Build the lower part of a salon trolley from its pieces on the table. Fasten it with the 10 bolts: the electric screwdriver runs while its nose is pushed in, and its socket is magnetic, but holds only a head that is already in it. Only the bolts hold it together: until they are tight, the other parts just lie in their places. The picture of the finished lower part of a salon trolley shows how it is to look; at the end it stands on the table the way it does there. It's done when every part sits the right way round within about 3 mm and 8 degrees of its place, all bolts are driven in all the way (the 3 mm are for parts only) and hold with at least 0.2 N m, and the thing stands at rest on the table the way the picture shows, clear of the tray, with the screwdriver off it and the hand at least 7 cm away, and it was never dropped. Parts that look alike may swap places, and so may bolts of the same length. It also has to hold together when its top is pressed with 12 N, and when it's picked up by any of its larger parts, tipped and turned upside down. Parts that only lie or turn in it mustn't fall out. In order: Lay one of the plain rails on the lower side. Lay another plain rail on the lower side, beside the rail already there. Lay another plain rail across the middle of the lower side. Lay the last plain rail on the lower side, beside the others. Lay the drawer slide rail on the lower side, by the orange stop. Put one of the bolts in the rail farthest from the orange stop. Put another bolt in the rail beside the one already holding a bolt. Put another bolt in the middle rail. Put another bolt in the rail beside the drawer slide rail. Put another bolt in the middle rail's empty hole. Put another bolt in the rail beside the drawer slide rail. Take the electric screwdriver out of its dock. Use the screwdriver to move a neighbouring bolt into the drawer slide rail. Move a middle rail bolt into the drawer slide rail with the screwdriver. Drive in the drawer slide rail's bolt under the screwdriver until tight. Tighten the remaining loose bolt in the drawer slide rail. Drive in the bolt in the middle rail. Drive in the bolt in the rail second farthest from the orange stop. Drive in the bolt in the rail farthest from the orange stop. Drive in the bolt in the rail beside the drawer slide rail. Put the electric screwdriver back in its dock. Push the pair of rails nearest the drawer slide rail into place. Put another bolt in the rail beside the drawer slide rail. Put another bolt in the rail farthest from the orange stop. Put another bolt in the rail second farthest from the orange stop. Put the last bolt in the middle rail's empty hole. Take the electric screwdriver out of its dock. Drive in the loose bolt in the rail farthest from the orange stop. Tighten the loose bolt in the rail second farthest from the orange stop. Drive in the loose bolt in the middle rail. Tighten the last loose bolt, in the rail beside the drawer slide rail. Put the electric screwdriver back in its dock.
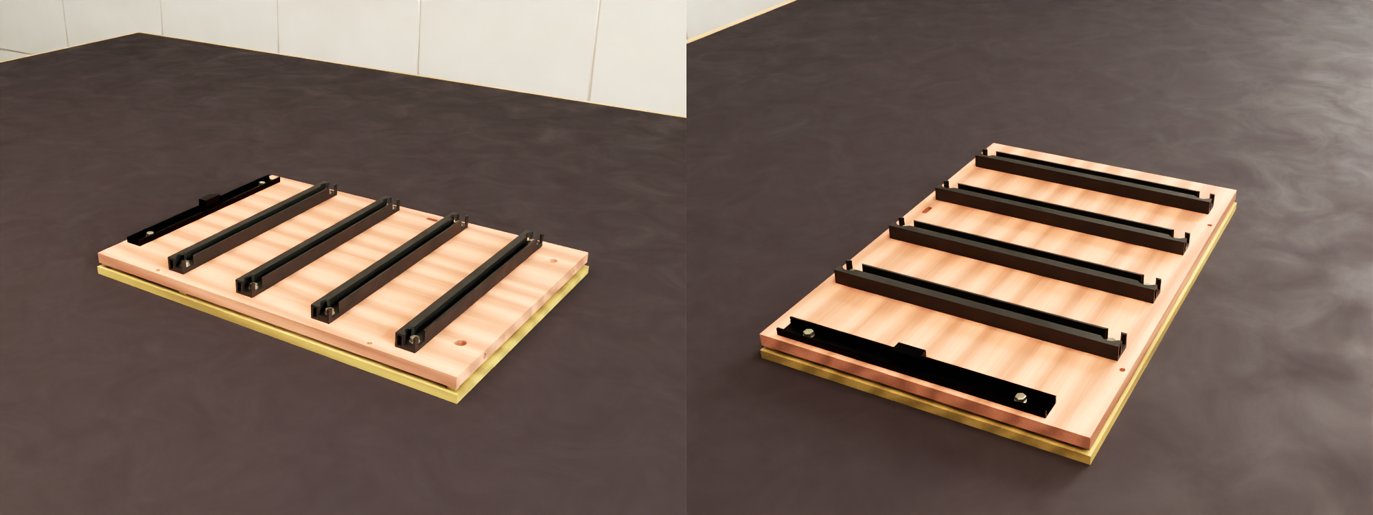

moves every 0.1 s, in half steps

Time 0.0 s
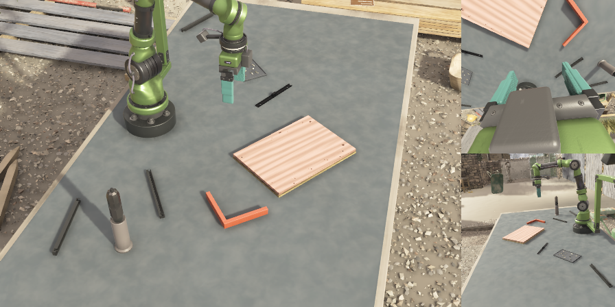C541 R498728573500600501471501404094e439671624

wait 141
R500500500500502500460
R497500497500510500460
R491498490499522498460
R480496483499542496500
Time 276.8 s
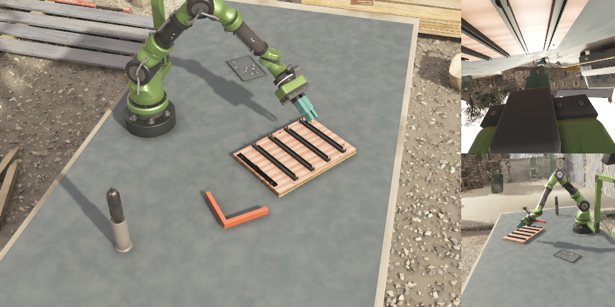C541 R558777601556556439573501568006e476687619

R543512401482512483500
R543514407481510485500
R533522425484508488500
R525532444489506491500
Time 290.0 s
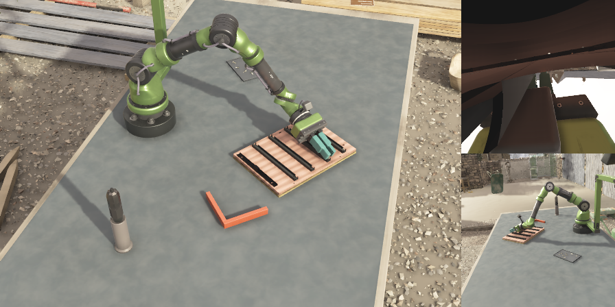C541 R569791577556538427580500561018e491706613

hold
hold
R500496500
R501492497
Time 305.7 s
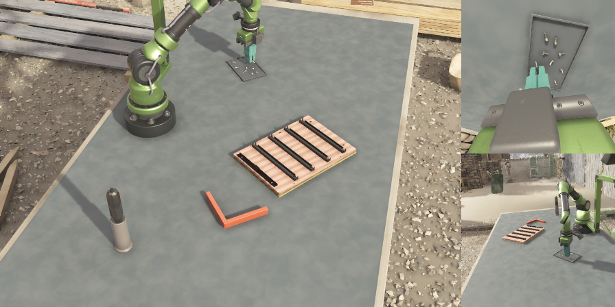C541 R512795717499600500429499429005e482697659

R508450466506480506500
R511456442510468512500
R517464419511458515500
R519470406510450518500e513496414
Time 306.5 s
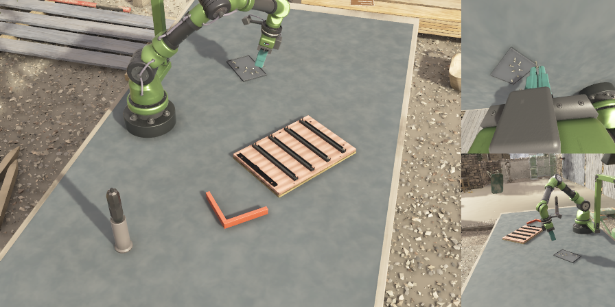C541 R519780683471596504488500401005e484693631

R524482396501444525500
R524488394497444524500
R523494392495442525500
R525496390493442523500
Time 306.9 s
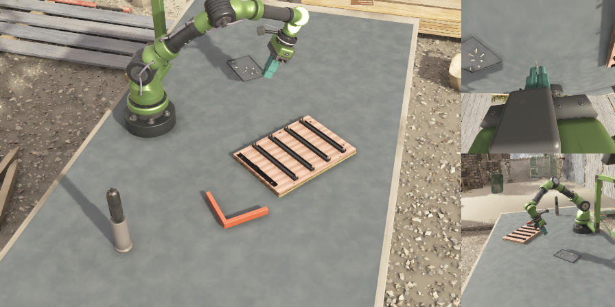C541 R524777660456589488528501404005e488698627

R526498387488442523500
R525498385486442523500e516520505
R527498385486442521500
R531496384483442520500
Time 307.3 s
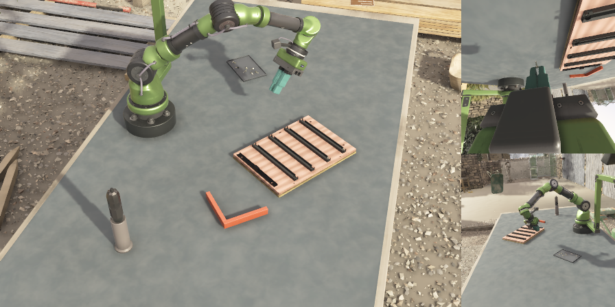C541 R530776636453580462564501423005e491702627

R534494385480440517500
R535494384479440515500
R536498386479442513500
R537504390476442510500
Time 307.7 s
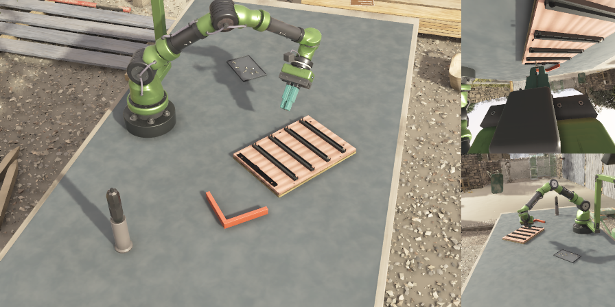C541 R537776612467568435590501456005e491701628

R540508391475442508500e492494475
R542508393476442505500
R542510393476442503500
R541510395475442499500
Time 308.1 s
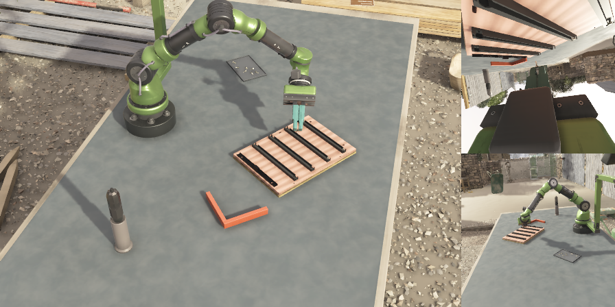C541 R546778589496554416600501496005e489700622

R542510399476442497500
R541510403476444497500e485496457
R534518420482454495500
R525528440486464496500
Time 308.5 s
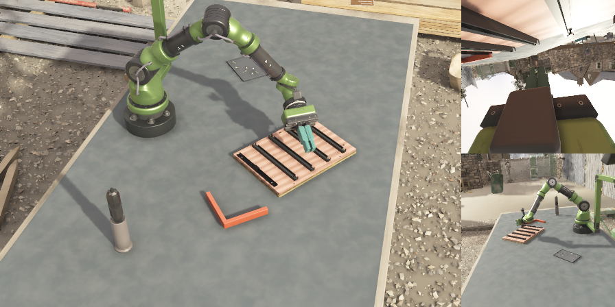C541 R553781570528541413595500531005e486699613

R517534466492478496500
R508536485497490499500
R503526497
R502516499
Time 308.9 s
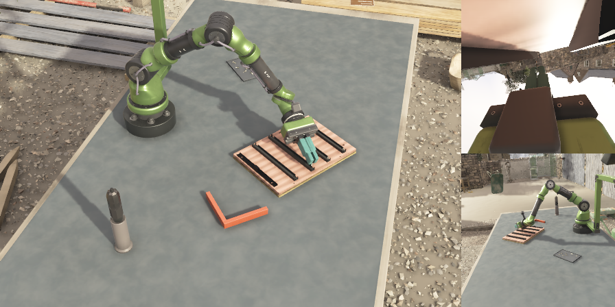C541 R555787567535538414592501538005e488703611

R503506501
hold
hold
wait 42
R500502500
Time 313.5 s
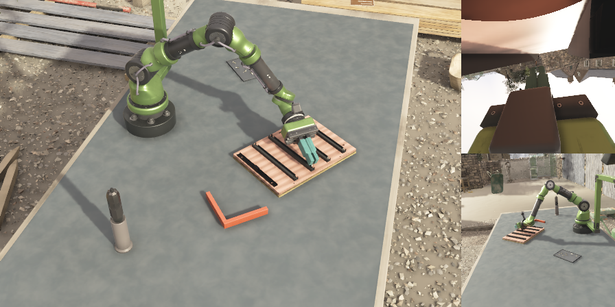C541 R555788567535538415592500538005e488703611

R500504500
R500508500
R503510501
R503510501
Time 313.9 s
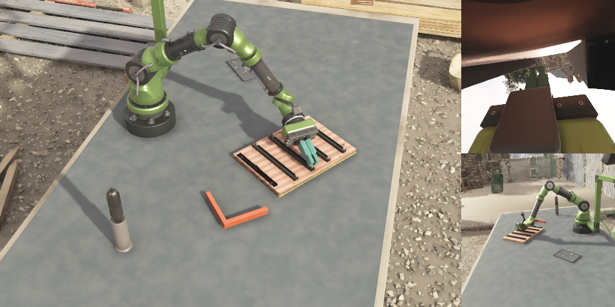C541 R556789567535538415592501538005e489705611

R500506500
R498506501
hold
R501504502
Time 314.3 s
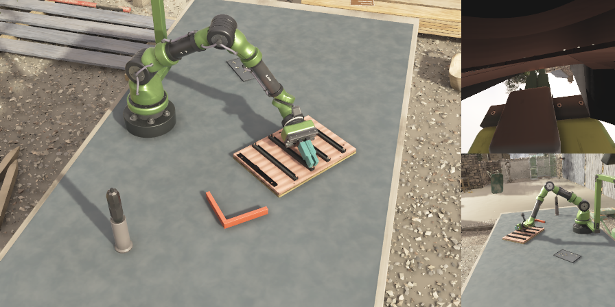C541 R555790567535538415592500538005e490705611

hold
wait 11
R500500500500500500514
R500500500500500500505
hold
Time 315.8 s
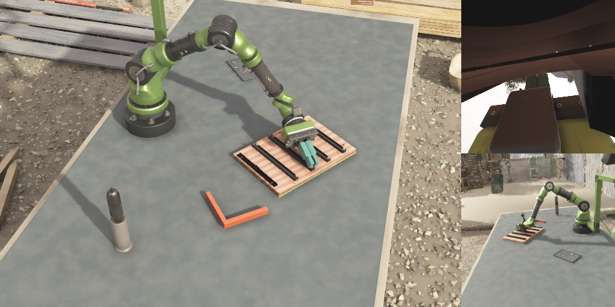C541 R555791567535538414593501538005e490706611

hold
hold
R500500500500500500494
hold
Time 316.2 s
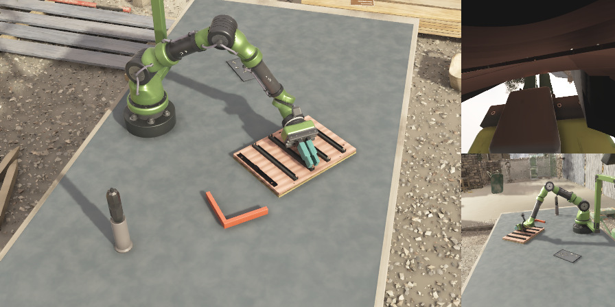C541 R555791567535538414592501538010e490706611

R500494500
R498488501
R497474505502498499500
R496464514504496501500
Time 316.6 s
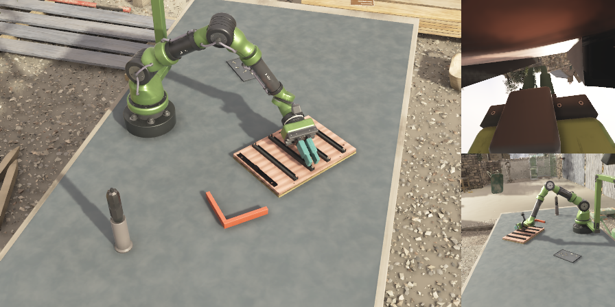C541 R555788568535539415592500539013e489703611

R491462538509488503500e465456502
R484470564513480507503
R478480586518474509500
R474490598521470512500
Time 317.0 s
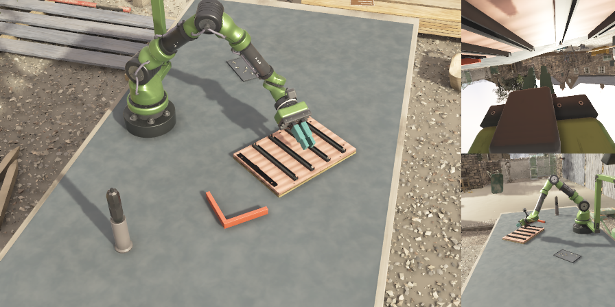C541 R552781580544548424586500550016e480693613

R472492605522468516495e447452510
R471490609522468516500
R470492614520468517500
R470496618520468519505
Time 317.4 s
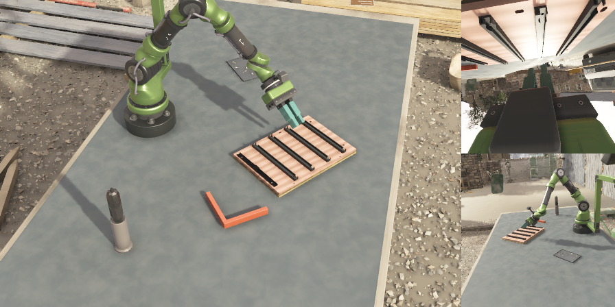C541 R545780603553563444572500569011e469683616

R470500618519468521500
R469502616517468522500e471480513
R466504615515468522500
R464506614515466522500
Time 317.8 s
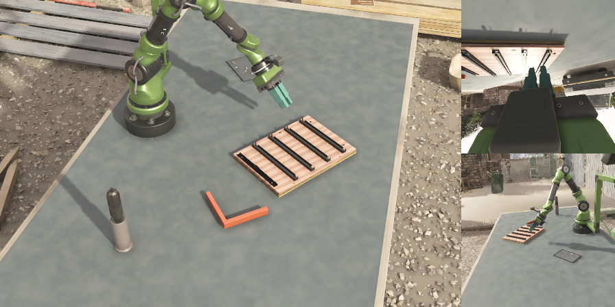C541 R538780627553577465554501584011e462678620

R464504614514466525500
R464502614512468526500
R464500614512468526500e510504499
R461502612510466526500
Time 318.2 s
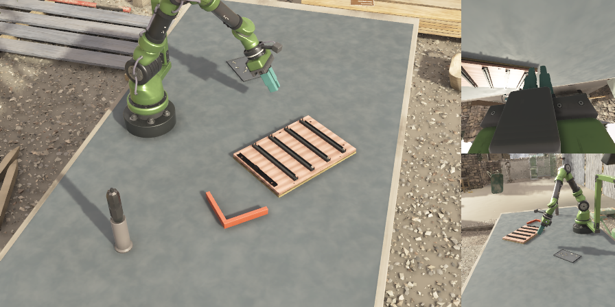C541 R530780651544589484532501595011e461678622

R462506608508466525500
R460512609506468525500
R462516608504468528500
R462520606502468527500
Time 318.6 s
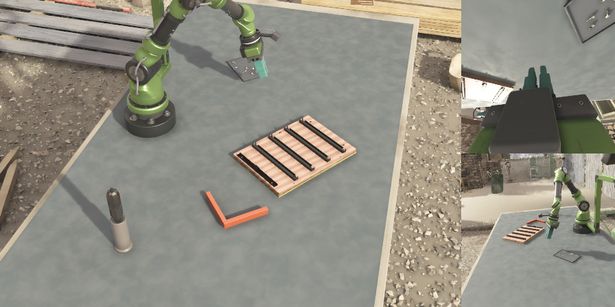C541 R522782674528596497508501600011e470682623

R461524604500468527500
R461524604500468527500e568552538
R462522600499468525500
R463522591498472521500
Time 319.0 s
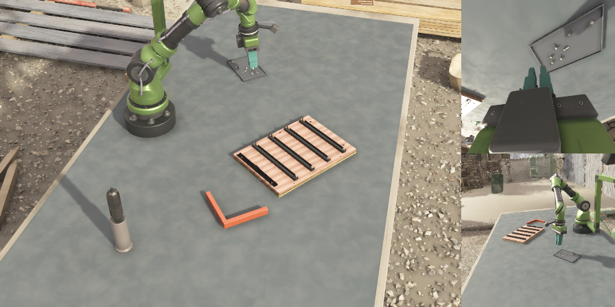C541 R513787696509600501484501599011e484693632

R471528568497478518500
R481534546497486511500
R493530523499492504500
R500522508
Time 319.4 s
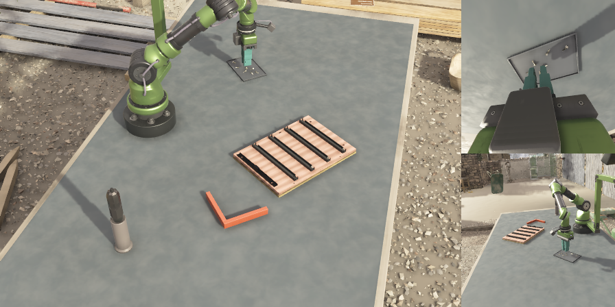C541 R508793707500600499472501596011e490700641

R502512499
hold
hold
hold
hold
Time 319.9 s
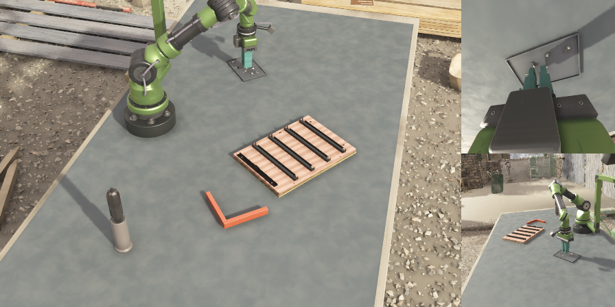C541 R508795707500600499472501596011e490701641

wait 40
R503500501
R509502503
R518504505501502496500
R528506508503504491500
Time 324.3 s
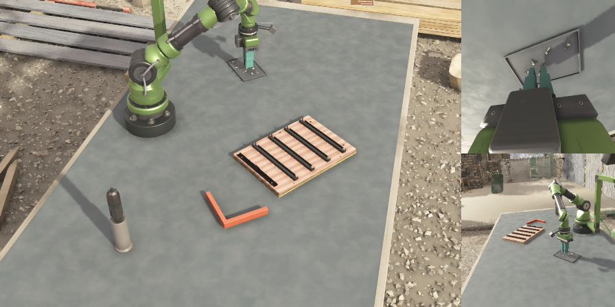C541 R510795708501600500473501596011e491702642

R535506510503504489500
R533510511503504489500
R526512509501502491500
R516514504501502496500
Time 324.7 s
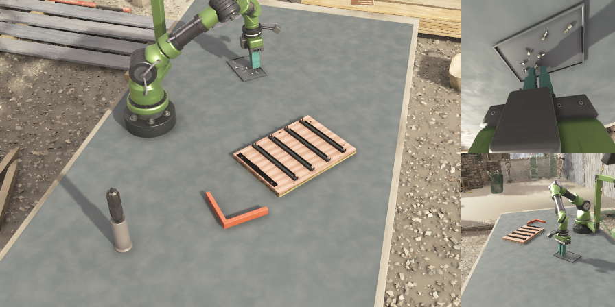C541 R517797710509600501475501597011e491703644

R507512502501500497500
R503510501
hold
hold
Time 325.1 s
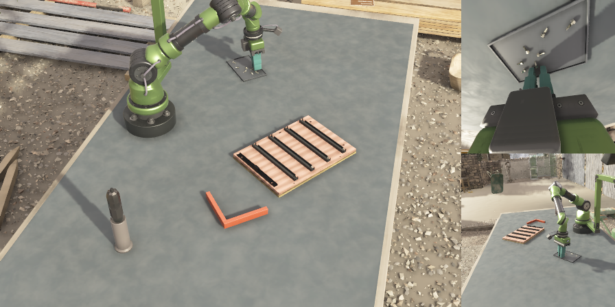C541 R518799710510600502475501597011e492704644

R500500500
hold
hold
hold
R499500498
hold
R499500498
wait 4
R500500500500500500497
hold
